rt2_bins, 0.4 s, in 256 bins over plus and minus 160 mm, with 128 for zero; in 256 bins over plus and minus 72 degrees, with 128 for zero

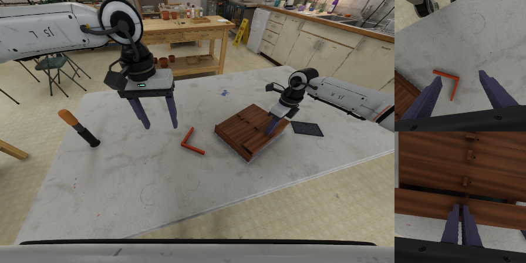R 550 -339 102, 0 1 -100, 61 -79 -1, 7. L 439 117 268, 0 -5 -100, 0 100 -5, 80. Base. Head 0 50. Camera 147 -1 578, 64 0 -77, 0 -100 0

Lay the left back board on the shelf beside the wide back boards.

0 129 127 124 128 128 128 255 129 129 128 132 128 128 95 128 128 128 128 128
